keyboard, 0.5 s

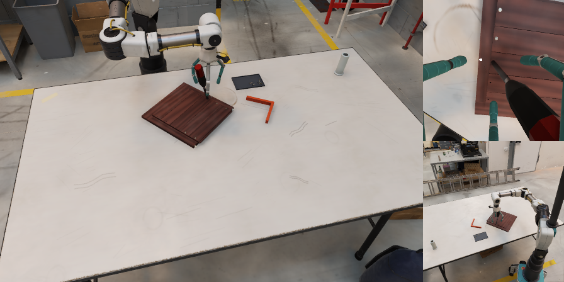R -10 924 1131, -4 100 1, -86 -3 -51, 100, tips 0 -56 199, 49 28 200, -49 28 200. Base. Camera 1783, 1 76 66, 100 -1 0

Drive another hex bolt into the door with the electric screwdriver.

> a9 r5 s12 i8 l7
